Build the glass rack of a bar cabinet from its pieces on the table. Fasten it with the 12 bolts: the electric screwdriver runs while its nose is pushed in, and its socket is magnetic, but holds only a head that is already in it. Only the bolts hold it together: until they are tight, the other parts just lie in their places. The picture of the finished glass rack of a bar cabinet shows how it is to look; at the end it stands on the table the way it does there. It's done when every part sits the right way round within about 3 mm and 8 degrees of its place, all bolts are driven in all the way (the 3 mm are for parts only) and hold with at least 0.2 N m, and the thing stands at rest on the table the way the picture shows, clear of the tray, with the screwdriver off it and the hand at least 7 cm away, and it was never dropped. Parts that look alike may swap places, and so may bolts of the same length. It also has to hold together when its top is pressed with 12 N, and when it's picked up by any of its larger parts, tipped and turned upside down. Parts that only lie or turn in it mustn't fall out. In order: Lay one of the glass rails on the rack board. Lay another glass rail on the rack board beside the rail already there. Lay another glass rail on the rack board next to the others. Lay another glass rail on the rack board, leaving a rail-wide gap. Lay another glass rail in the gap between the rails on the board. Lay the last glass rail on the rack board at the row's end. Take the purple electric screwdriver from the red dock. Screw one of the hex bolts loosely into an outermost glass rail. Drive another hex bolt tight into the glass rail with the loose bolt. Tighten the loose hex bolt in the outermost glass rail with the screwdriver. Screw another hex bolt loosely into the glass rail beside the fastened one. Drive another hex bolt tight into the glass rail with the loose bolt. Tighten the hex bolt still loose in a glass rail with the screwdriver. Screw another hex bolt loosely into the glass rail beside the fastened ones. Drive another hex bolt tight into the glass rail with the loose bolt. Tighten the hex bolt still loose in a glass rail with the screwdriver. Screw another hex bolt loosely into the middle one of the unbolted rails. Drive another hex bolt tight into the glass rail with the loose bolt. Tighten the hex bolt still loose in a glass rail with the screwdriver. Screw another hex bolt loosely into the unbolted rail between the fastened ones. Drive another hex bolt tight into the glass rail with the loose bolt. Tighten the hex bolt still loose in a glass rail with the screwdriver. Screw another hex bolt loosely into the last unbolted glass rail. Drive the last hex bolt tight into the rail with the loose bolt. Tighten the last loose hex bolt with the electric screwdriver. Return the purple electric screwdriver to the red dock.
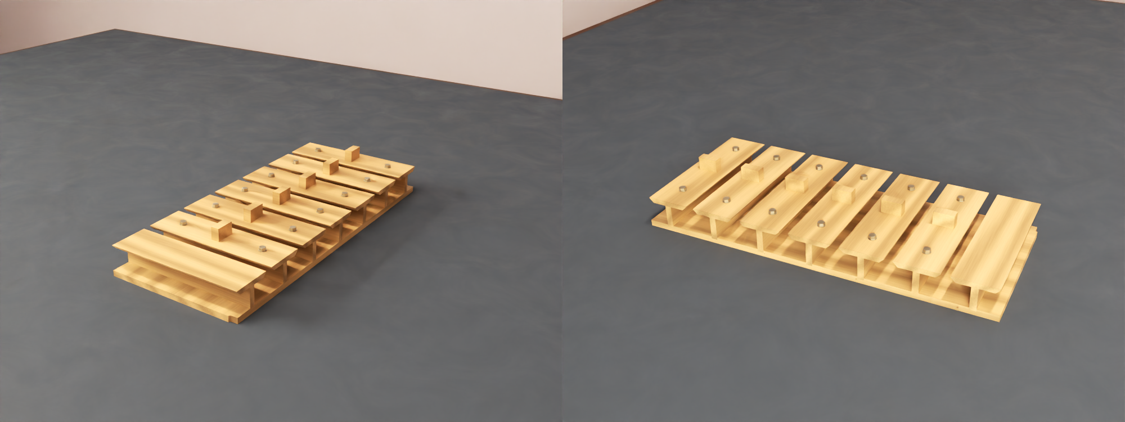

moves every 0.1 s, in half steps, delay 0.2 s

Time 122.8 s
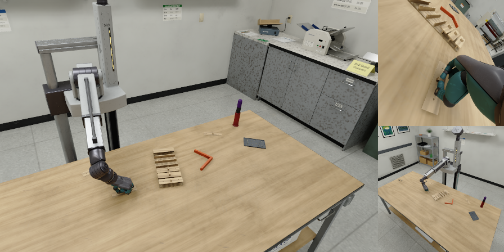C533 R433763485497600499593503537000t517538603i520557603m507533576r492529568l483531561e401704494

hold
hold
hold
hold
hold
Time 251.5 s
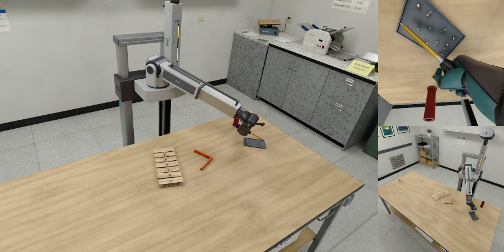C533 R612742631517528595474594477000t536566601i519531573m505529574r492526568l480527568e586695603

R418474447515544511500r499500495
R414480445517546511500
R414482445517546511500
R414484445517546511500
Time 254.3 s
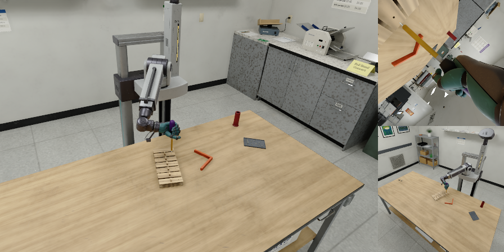C533 R501718555583509445553518583000t536564602i519531573m505529574r492526568l480527568e448696583

hold
Rr499502495
R501500498502500501500
Ri501500493
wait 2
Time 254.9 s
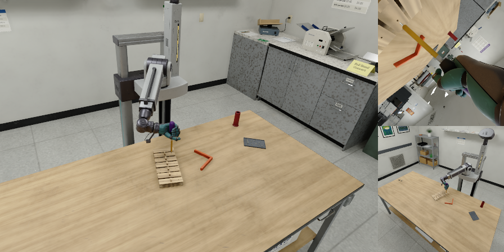C533 R501719554583510444553518583000t536564602i519531573m505529574r491526568l480527568e448696583

hold
Rl503500483
hold
hold
Rr500501495l502500483
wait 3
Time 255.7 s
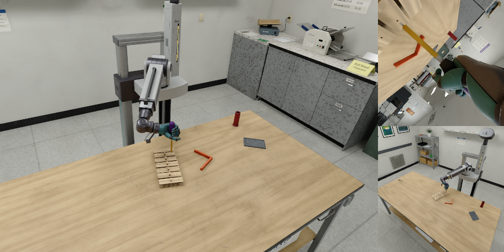C533 R501719554583510444553518583000t536564602i519532573m505529574r492526568l480527568e448696583

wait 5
Ri500499493
Rl502500484
hold
hold
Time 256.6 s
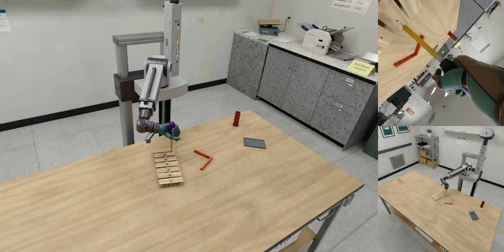C533 R501719554583510444553518583000t536564602i519532573m505529574r492526568l480527568e448696583

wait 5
Ri501499494
hold
hold
hold
hold
Rr500500495
hold
hold
hold
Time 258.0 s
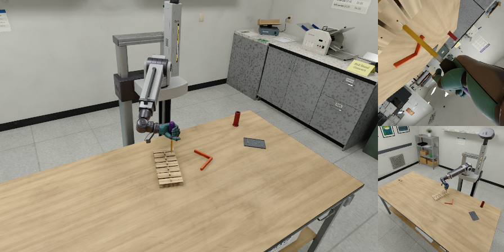C533 R501719554583510444553518583000t536564602i519531573m505529574r492526568l480527568e448696583

hold
hold
Rr499501495
hold
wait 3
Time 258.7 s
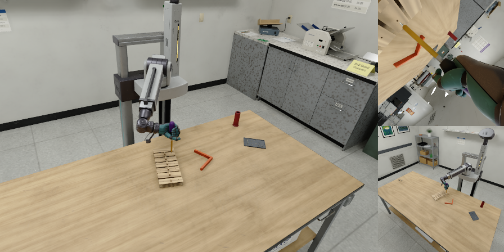C533 R501719554583510444553518583000t536564602i519531573m505529574r491526568l480527568e448696583

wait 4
R500506500r500502495
R500510500
R501506498
hold
hold
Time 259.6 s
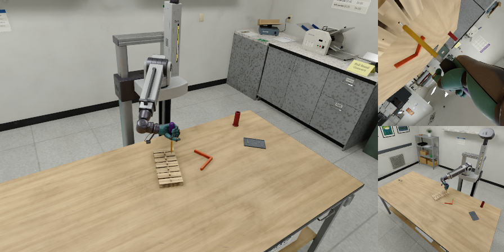C533 R501720554583509444553518583000t536564602i519531573m505529574r492526568l480527568e448697583

Rr500501495
hold
hold
hold
hold
hold
hold
Rl502501484
hold
Ri501499494
hold
hold
Rr499500495
hold
hold
hold
hold
Rr500501495
hold
hold
Rl502500484
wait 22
R503504499
R503506497
hold
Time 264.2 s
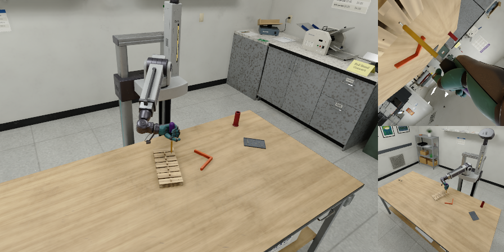C533 R501720555583510444553518583000t536564602i519531573m505529574r492526568l480528568e448698583

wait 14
Rl501500484
hold
hold
Rl502500484
hold
hold
hold
hold
Rr500502495
Rl502500484
hold
hold
Rr500501495
Ri500498495
hold
